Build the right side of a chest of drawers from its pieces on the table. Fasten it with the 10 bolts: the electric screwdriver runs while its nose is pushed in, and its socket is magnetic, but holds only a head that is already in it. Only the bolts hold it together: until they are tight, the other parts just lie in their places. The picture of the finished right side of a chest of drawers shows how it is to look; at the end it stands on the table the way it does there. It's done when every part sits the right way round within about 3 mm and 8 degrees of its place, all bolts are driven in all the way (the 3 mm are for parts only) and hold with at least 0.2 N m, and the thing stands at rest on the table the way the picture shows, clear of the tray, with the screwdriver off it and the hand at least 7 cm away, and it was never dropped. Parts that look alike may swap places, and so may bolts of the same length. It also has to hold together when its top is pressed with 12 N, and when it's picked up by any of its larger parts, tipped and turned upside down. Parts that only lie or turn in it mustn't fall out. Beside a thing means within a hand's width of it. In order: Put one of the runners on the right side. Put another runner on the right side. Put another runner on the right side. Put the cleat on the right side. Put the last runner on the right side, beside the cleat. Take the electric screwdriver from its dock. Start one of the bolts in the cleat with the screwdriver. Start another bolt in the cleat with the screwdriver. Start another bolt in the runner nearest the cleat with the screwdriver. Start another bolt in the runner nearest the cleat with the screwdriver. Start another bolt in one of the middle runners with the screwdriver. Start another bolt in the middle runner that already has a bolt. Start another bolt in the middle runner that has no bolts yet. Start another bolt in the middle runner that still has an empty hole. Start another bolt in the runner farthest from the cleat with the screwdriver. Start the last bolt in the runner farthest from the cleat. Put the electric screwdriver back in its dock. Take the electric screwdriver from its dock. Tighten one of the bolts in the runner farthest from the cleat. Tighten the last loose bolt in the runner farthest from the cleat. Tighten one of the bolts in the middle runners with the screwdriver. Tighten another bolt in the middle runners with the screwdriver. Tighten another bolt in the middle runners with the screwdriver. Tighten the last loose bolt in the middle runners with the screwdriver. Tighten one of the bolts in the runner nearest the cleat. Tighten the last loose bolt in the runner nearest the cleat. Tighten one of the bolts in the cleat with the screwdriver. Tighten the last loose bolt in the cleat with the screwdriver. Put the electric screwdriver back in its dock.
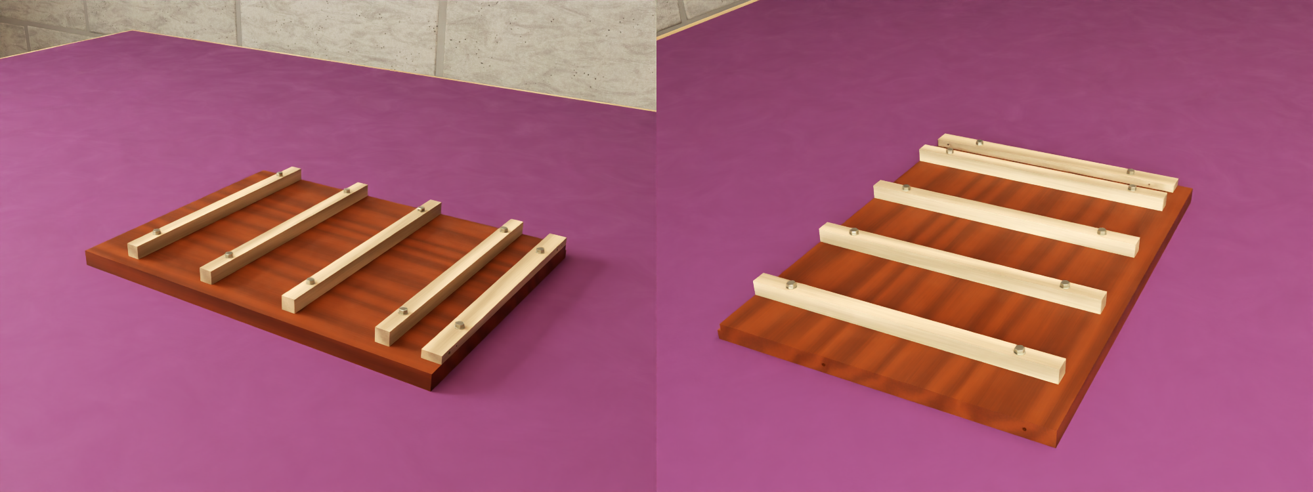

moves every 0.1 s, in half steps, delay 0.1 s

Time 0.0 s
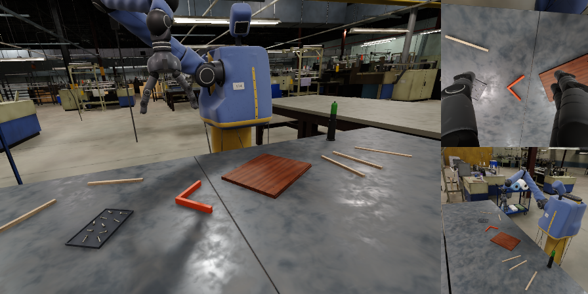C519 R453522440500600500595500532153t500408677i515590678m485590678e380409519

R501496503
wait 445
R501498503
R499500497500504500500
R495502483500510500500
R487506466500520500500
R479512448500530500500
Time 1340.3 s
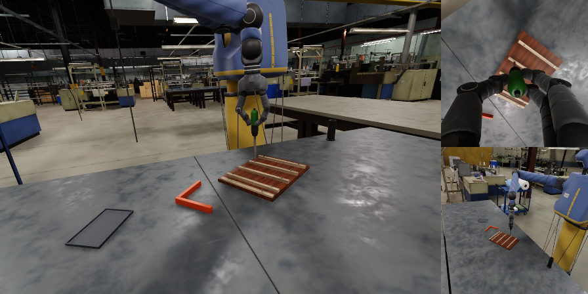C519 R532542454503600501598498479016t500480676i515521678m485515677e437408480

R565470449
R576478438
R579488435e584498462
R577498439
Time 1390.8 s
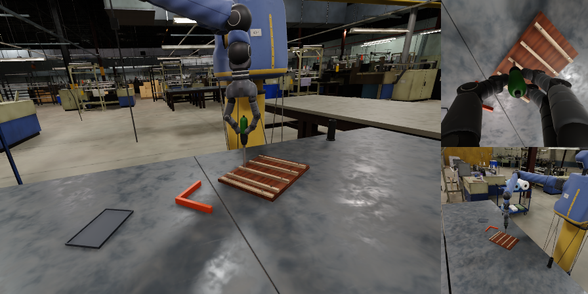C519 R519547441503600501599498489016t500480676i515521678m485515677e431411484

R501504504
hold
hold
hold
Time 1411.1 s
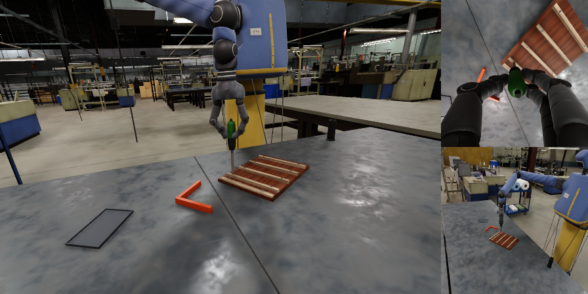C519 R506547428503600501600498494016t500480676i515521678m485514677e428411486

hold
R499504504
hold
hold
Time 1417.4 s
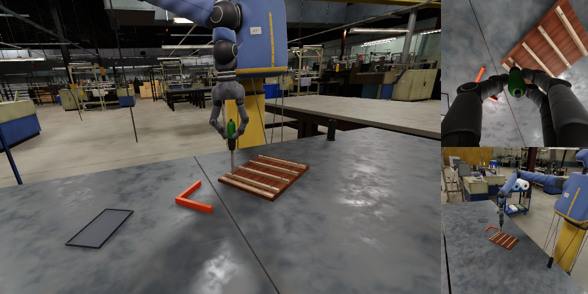C519 R506548428503600501600497502016t500480676i515521678m485514677e428410486

R499492504500504500500
R499490504500506500500
R501490503500504500500
R501490503500502500500
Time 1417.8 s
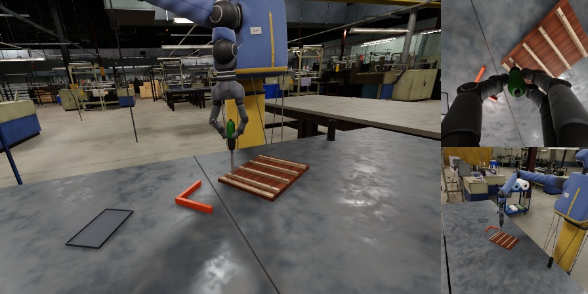C519 R506547428503600501600497500016t500480676i515521678m485514677e428410486

hold
hold
hold
hold
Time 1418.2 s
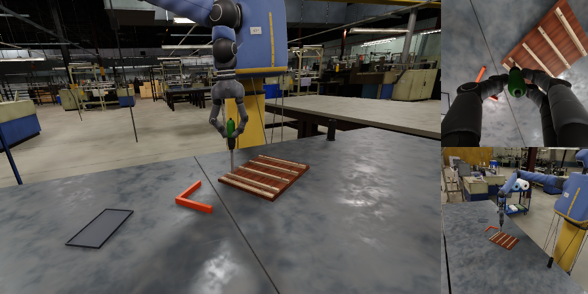C519 R506547428503600501600497499016t500480676i515521678m485514677e428409486

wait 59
Rt500523490
hold
hold
hold
hold
hold
hold
hold
hold
hold
hold
hold
hold
hold
hold
hold
hold
hold
Rm500486494
hold
hold
hold
hold
hold
hold
hold
R503494503
R501490503
R501486503
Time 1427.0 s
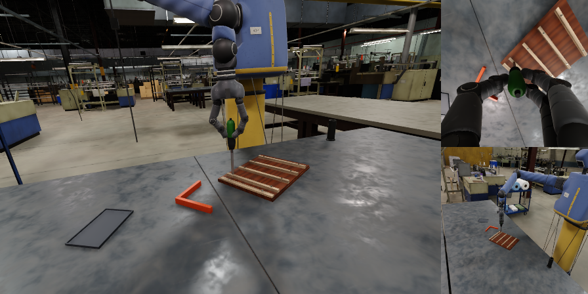C519 R506546428503600501600497499016t500480676i515521678m485514677e428409486

R501484503
R503482503
R506476500
R515470493
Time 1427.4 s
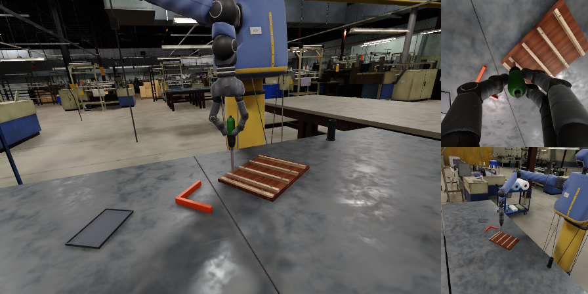C519 R506544428503600501600497499016t500480676i515521678m485514677e427409486

R533466478
R553466460
R569472444e576490455
R574482435
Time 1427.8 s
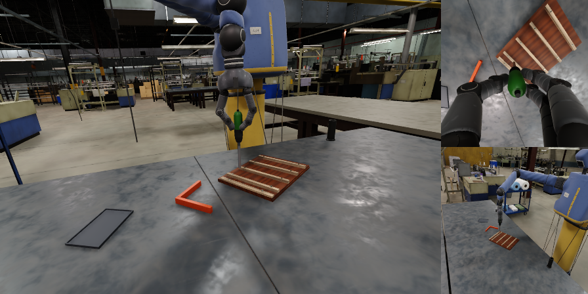C519 R514538421503600501600497499016t500480676i515521678m485514677e433407483

R576490432
R569500438
R561510448e583514464
R553518460
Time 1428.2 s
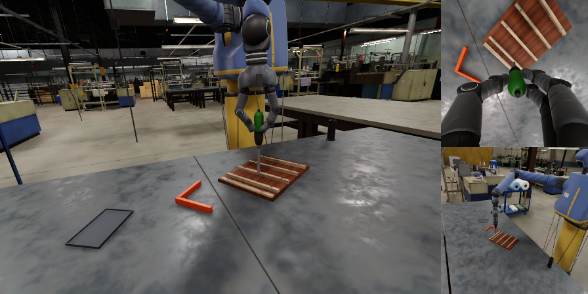C519 R529538407503600502600497499016t500480676i515521678m485514677e450406474

R541520470
R527518478
R512518490
R504510499
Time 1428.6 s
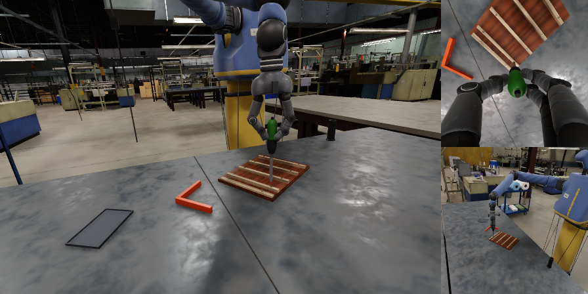C519 R536543401503600502600497499016t500480676i515521678m485514677e462409469

hold
hold
hold
R501496503
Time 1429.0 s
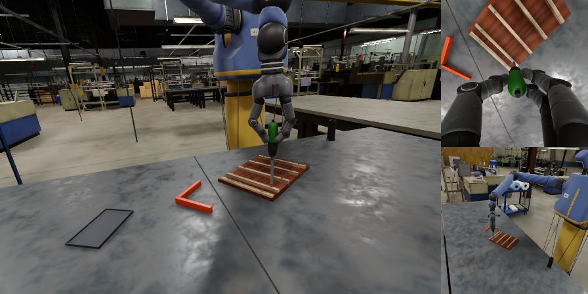C519 R536544401503600501600497499016t500480676i515521678m485514677e463411469

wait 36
R501496503
R499500504
R499504504
R499504504
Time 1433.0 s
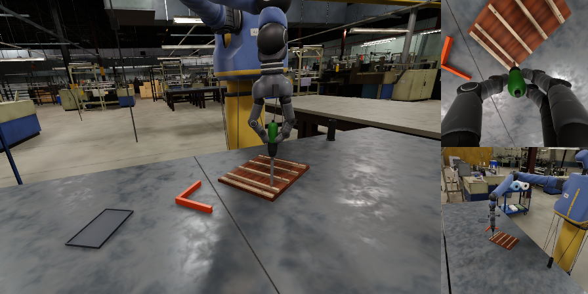C519 R536545401503600501600497499016t500480676i515521678m485514677e463411469

R501500504
R501500504
R501502503
R501504503
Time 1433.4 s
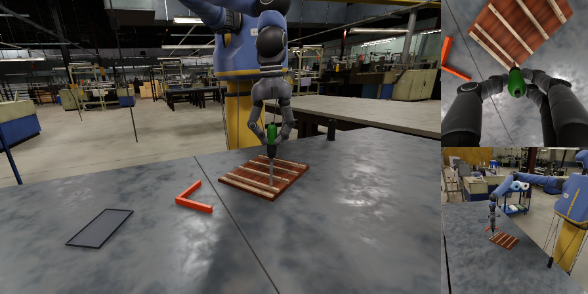C519 R536546401503600501600497499016t500480676i515521678m485514677e463412469

R501506503
R501506504
R501506504
hold
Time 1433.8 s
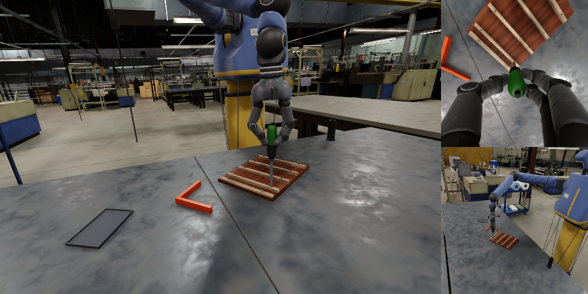C519 R536547401503600501600497499016t500480676i515521678m485514677e463413469

R501502503
hold
hold
hold
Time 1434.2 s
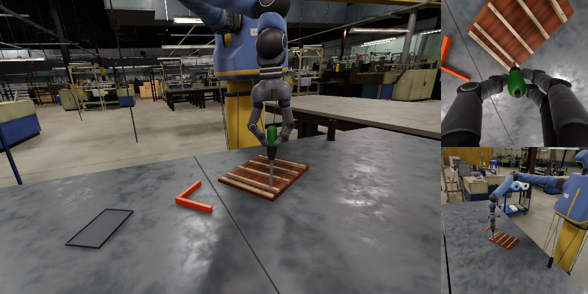C519 R536547401503600501600497499016t500480676i515521678m485514677e463413469

hold
hold
hold
R501504504
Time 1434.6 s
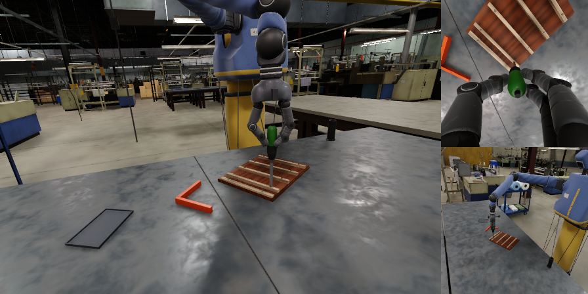C519 R536547401503600501600497499016t500480676i515521678m485514677e463413469

hold
hold
hold
R501504504
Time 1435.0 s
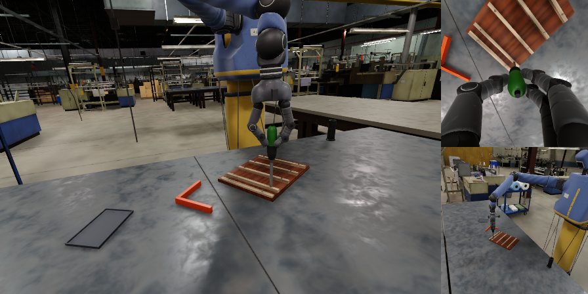C519 R536548401503600501600497499016t500480676i515521678m485514677e463413469

hold
hold
R501504504
hold
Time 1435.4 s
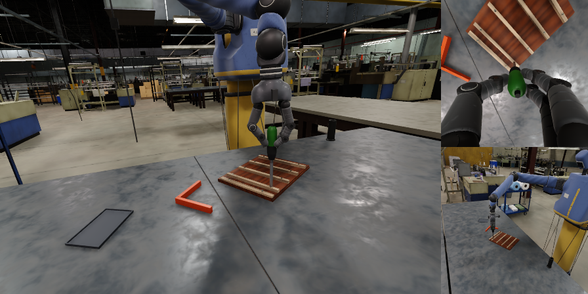C519 R536548401503600501600497499016t500480676i515521678m485514677e463413469

R501504504
hold
R501504504
hold
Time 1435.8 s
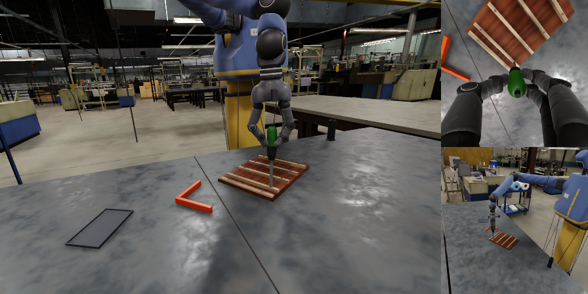C519 R536548401503600501600497499016t500480676i515521678m485514677e463413469

R501506504
hold
hold
hold
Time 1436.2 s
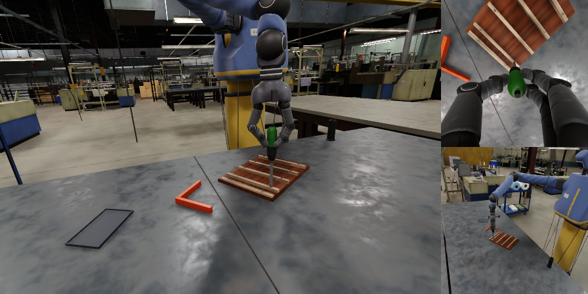C519 R536548401503600501600497499016t500480676i515521678m485514677e463413469

hold
hold
hold
hold
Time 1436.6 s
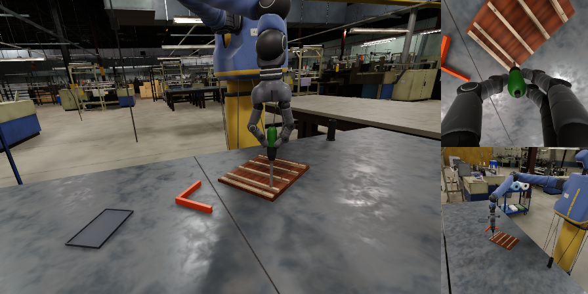C519 R536548401503600501600497500016t500480676i515521678m485515677e463413469

hold
hold
hold
hold
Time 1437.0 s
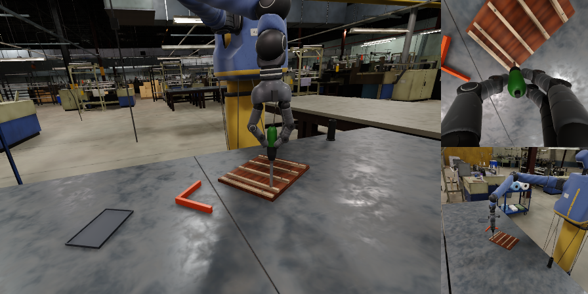C519 R536548401503600501600497499016t500480676i515521678m485514677e463413469

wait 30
Rm500487495
R501502504500498500500
R501498504500488500500
R501496504500482500500
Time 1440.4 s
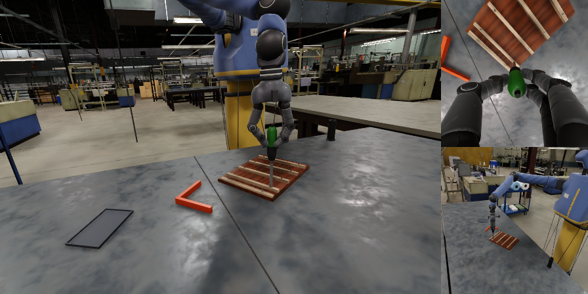C519 R536548401503600501600497501016t500480676i515521678m485514677e463413469

R502496505
R502494505
R501490504499504502500
R501488503499506502500
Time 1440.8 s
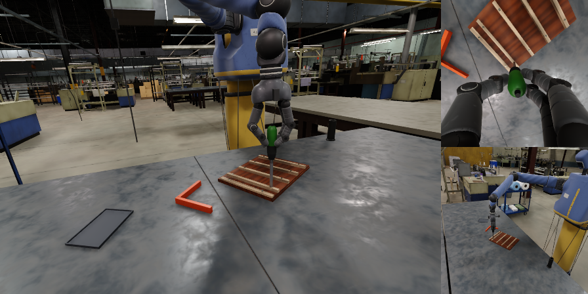C519 R536547401503600502600497507016t500480676i515521678m485514677e463412469

R503488503500504500500
hold
hold
hold
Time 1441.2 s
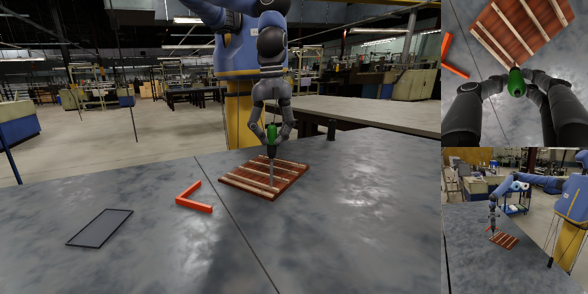C519 R536546401502600502600497505016t500480676i515521678m485514677e463412469

hold
Rt500524489
R501494503
hold
hold
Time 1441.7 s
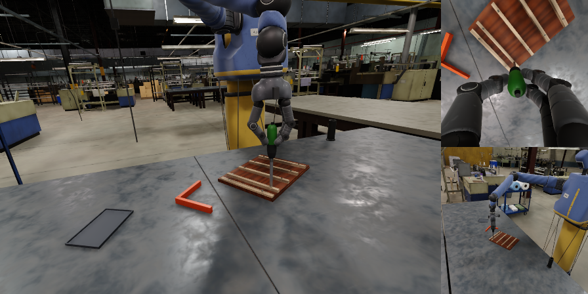C519 R536546401502600502600497505016t500480676i515521678m485514677e463412469

hold
hold
hold
hold
Ri500475489
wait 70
R501494503
R501490503
R501486503
R501484503
